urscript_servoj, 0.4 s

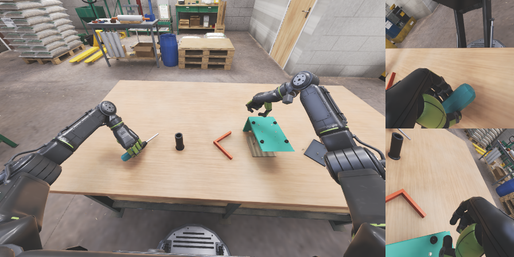R joints 62 37 -35 62 77 -82 -43, 612 -285 933, 0 0 -100, 60 80 0, 11, tips 17 29 106, 17 66 108, 7 43 74, -10 41 66, -21 39 59. L joints 54 45 -53 65 97 -104 -113, 452 312 812, 0 0 -100, 64 77 0, 27, tips 16 -25 124, 20 -68 126, 3 -67 126, -13 -66 121, -28 -63 109. Torso joints 398. Base. Head 2 47. Camera 104 3 1367, 68 2 -73, 3 -100 0
servoj([1.0805, 0.6444, -0.6091, 1.0869, 1.3408, -1.4304, -0.7509]) # right
rq_move(226) # right
set_thumb([0.017, 0.029, 0.106]) # right
set_index([0.017, 0.066, 0.108]) # right
set_middle([0.007, 0.043, 0.074]) # right
set_ring([-0.010, 0.041, 0.066]) # right
set_little([-0.021, 0.039, 0.059]) # right
servoj([0.9419, 0.7786, -0.9249, 1.1423, 1.6950, -1.8207, -1.9759]) # left
rq_move(183) # left
set_thumb([0.016, -0.025, 0.124]) # left
set_index([0.020, -0.068, 0.126]) # left
set_middle([0.003, -0.067, 0.126]) # left
set_ring([-0.013, -0.066, 0.121]) # left
set_little([-0.028, -0.063, 0.109]) # left
set_torso([0.398])
set_base([0.000, 0.000, 0.0000])
set_head([0.0343, 0.8190])

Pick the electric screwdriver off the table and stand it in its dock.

servoj([1.0781, 0.6447, -0.6089, 1.0871, 1.3409, -1.4287, -0.7520]) # right
set_index([0.017, 0.065, 0.108]) # right
servoj([1.0810, 0.8480, -0.9870, 1.2381, 1.8218, -1.8790, -1.8655]) # left
rq_move(222) # left
set_thumb([0.017, -0.063, 0.108]) # left
set_index([0.020, -0.044, 0.117]) # left
set_middle([0.004, -0.055, 0.121]) # left
set_ring([-0.013, -0.062, 0.120]) # left
set_torso([0.399])
set_base([0.000, 0.000, -0.0001])
set_head([0.0350, 0.8202])
